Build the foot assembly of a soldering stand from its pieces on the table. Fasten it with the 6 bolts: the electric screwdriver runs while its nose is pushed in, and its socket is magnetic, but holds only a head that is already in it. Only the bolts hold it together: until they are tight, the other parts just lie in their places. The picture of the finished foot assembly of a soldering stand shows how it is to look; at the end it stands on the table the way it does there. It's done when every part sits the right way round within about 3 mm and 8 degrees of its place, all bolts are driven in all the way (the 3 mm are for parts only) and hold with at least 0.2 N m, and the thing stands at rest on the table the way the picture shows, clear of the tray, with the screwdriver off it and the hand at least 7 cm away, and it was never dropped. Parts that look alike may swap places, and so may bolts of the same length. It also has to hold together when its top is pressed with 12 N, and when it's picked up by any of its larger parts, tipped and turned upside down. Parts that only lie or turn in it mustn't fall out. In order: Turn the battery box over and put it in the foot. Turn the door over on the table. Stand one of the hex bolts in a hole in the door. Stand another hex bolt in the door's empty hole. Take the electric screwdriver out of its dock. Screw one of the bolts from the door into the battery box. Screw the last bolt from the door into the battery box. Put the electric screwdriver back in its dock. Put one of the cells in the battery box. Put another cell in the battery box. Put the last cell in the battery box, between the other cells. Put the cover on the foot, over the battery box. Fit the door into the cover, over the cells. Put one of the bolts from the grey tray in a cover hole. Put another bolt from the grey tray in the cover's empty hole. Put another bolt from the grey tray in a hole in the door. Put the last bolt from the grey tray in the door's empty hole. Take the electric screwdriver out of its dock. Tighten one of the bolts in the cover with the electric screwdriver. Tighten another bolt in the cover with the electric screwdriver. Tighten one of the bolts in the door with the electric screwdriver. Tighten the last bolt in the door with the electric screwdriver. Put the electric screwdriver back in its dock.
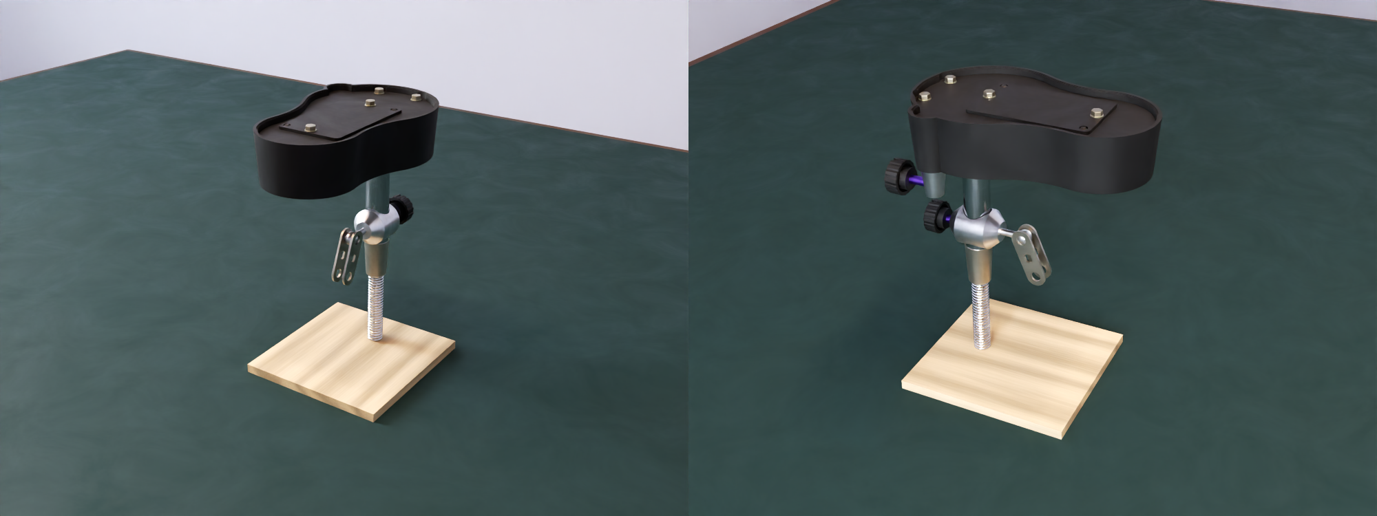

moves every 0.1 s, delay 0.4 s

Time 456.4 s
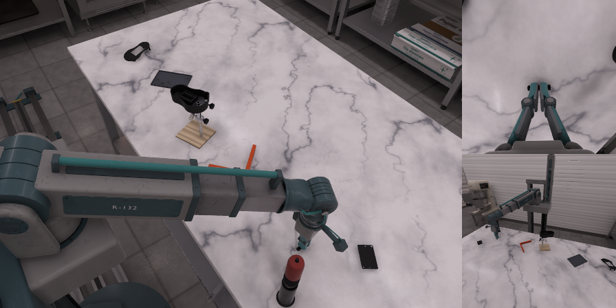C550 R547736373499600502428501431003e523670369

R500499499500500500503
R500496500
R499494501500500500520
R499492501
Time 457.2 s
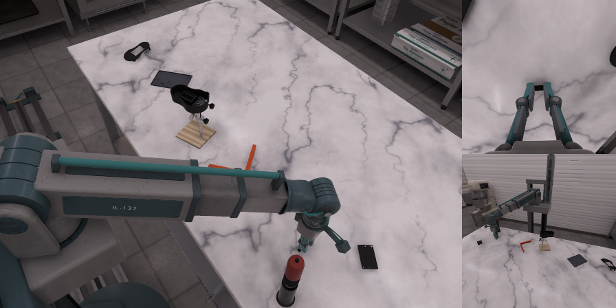C550 R548734372499600502428501431023e524669368

R498495502
hold
hold
hold
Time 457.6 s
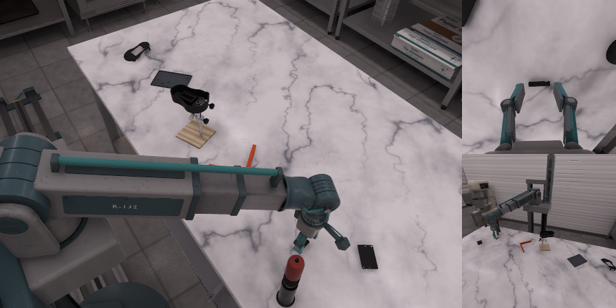C550 R547732373499600502428501431052e523667369

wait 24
R500502500500500499503
R500506500499500499503
R500510499499500499495
R500512500
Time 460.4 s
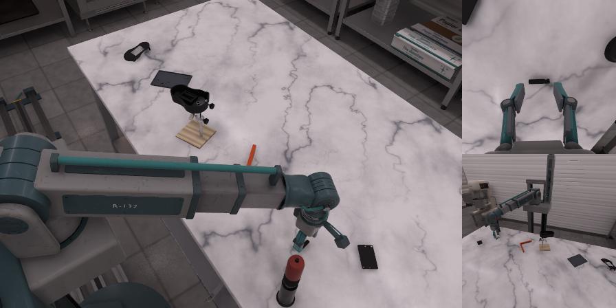C550 R547731373499600502428501431052e523667369

R500513500499500499500
R501511500
R500508500
R500505500
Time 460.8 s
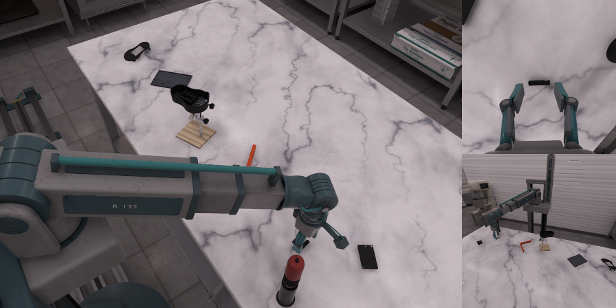C550 R547733373500600501428501431048e522669369

R500503500
hold
hold
hold
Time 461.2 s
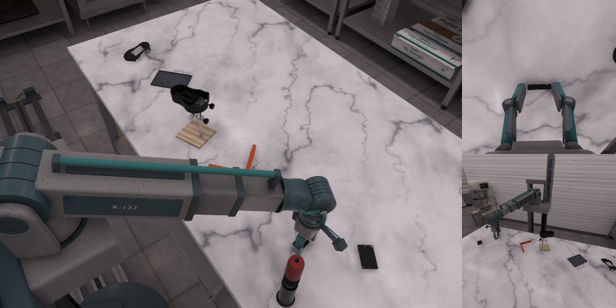C550 R547736373501600501428501431049e522671370

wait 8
R500500500500500500490
hold
hold
hold
hold
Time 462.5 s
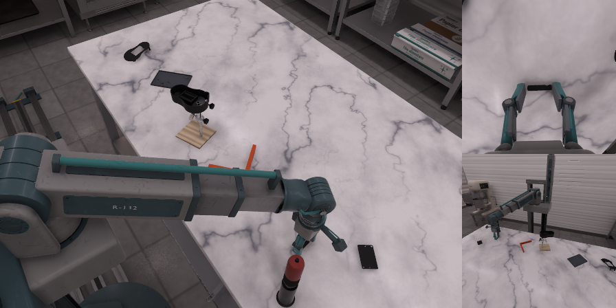C550 R547737373501600501428501431049e522671370

R500500500500500500495
hold
hold
hold
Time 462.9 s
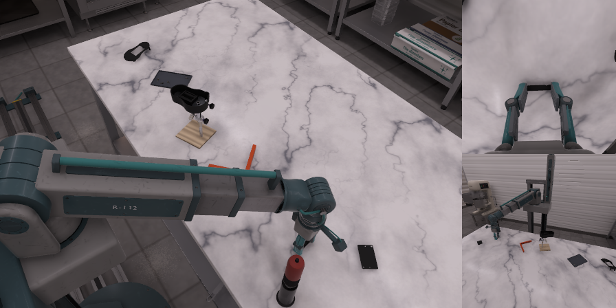C550 R547737373501600501428501431042e522671370

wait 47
R500499500
R500497500
R500494500
R499492501
R496489505500501500500
R492486510500504500500
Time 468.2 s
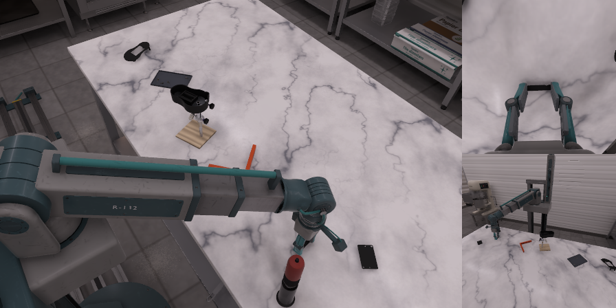C550 R547736373501600501428501431042e522671370

R484482520500508500500
R476478529500512500500
R469476539501515500500
R463474545501517500500
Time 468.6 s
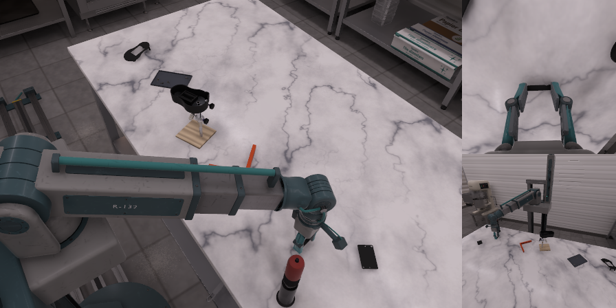C550 R546733375501600500427501432042e521669370

R460474550501519500500
R459474553501519500500
R457474554501519500500
R456473554501519500500
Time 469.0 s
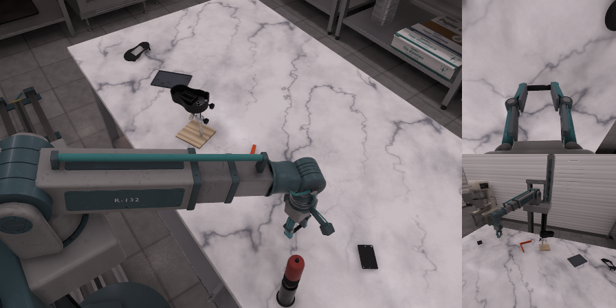C550 R538727384501600500418501442042e513663379

R457472553502519500500
R457471553502519500500
R458471553502518500500
R458472555501518500500
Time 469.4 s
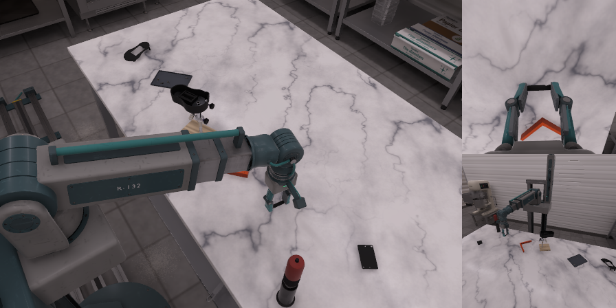C550 R525718400502600501408502460042e501655392

R458473554501518500500
R458473554501518500500
R458474552502517501500
R459474552502517501500
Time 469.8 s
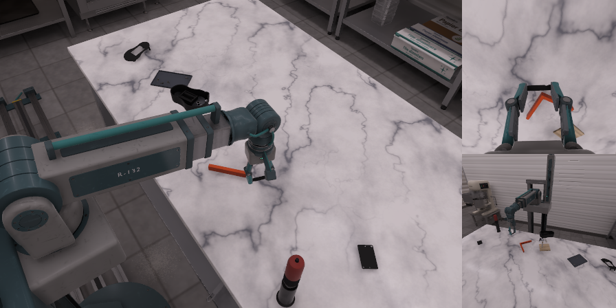C550 R511708419503600501402503481042e490648404

R460475552502517501500
R460475553501518501500
R459475553501518501500
R458474553501518501500
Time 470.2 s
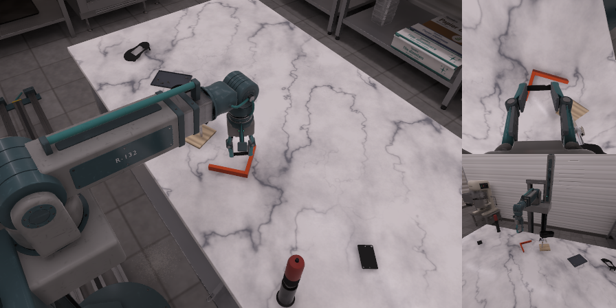C550 R500701433503600502400503497042e479642417

R458474553501518501500
R457474554502519501500
R457478555502519501500
R457482556502520501500
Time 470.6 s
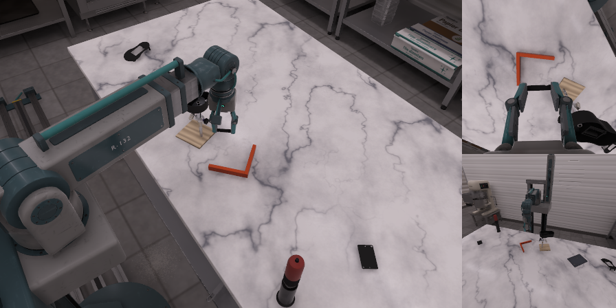C550 R488693449503600502401503516042e470635430

R458489555501519501500
R460495553501519501500
R465503545501516501500
R471510535501514501500
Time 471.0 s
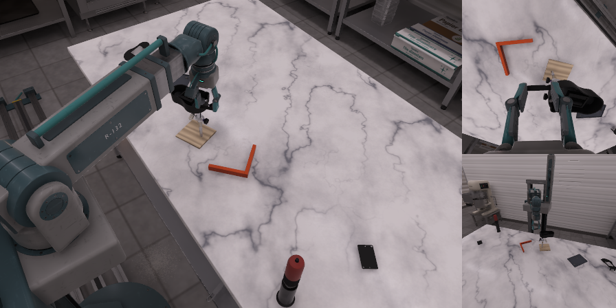C550 R475686466503600503406502535042e460629444

R481515523
R489518513501506501500
R495517506
R499515502500501500500
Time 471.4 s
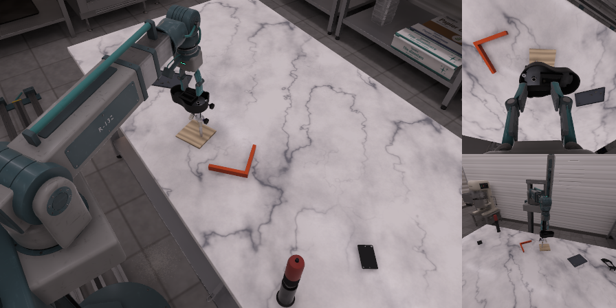C550 R464686480503600503414501552042e451629457

R500510500
R501506500
hold
hold
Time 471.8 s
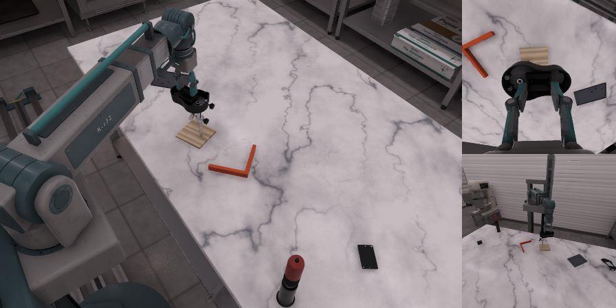C550 R461691483502600503417500556042e449633459

hold
hold
hold
hold
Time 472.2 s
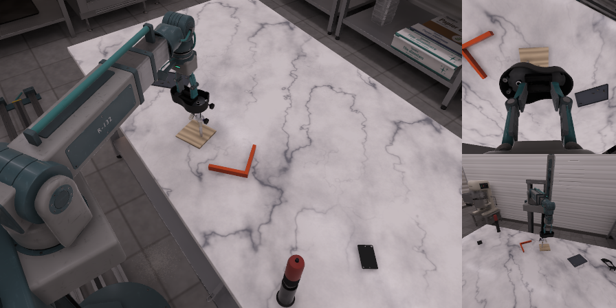C550 R461693483503600503417501556042e450635460

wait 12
R499500500500501500500
R499500500499501500500
hold
hold
hold
hold
hold
hold
hold
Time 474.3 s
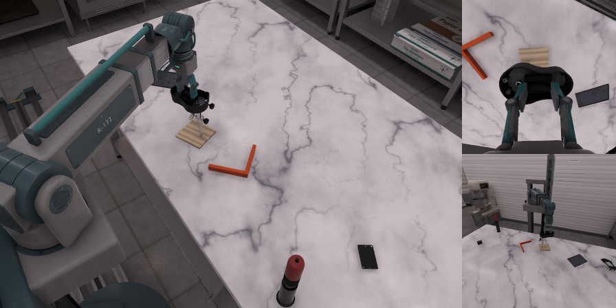C550 R461693483503600502418501557042e449635460

hold
R500503500
R500506500
R500508500
R500509500
R500507500
R500498500
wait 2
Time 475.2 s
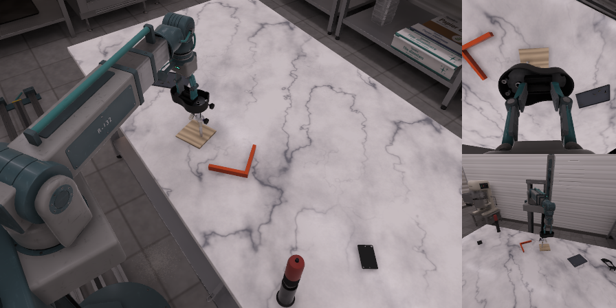C550 R461694483503600502418501557042e449636460

hold
hold
hold
hold
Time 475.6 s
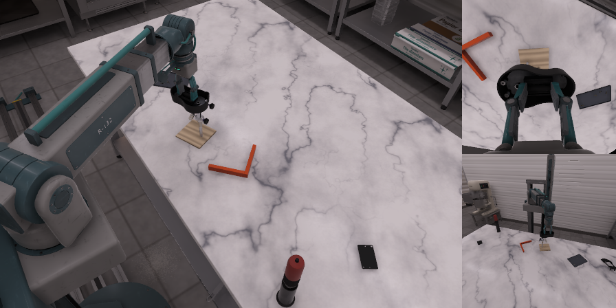C550 R461694483503600502418501557042e449636460

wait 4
R500498500
R500497500
R500494500
R500494500
R500494500
R500495499
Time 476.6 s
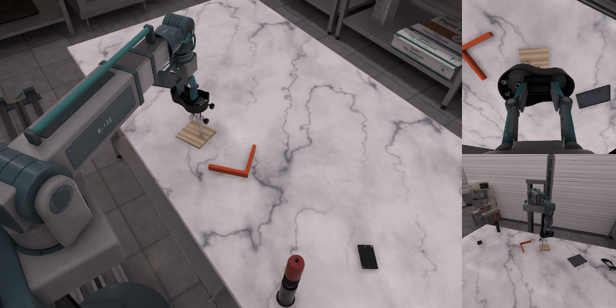C550 R461694483503600502418501557042e449635460

hold
hold
hold
hold
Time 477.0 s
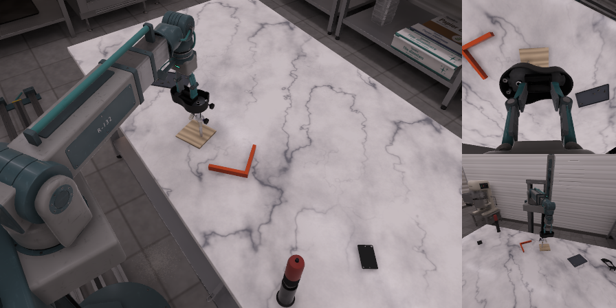C550 R461692483503600502418501557042e449634460

hold
hold
hold
hold
R500500501
hold
R500501501
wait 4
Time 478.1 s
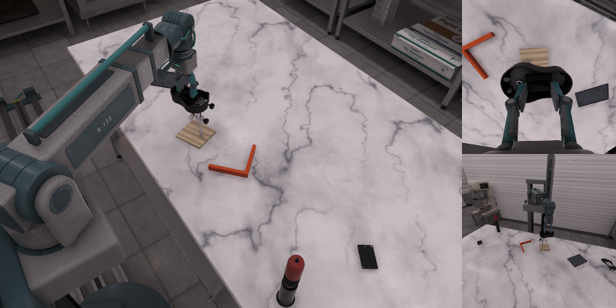C550 R461692483503600502418501557042e449634460

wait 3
R500503500
R500506500
R500509500
R500510500
R500510500
hold
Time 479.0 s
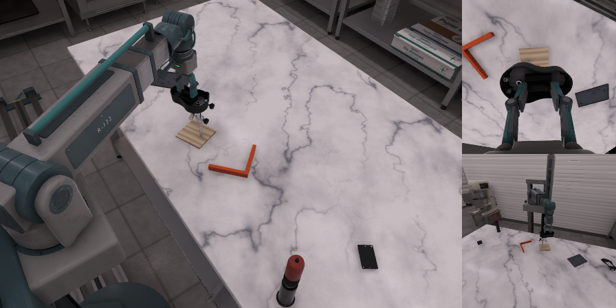C550 R461692483503600502418501557042e449634460

hold
R500500500
hold
hold
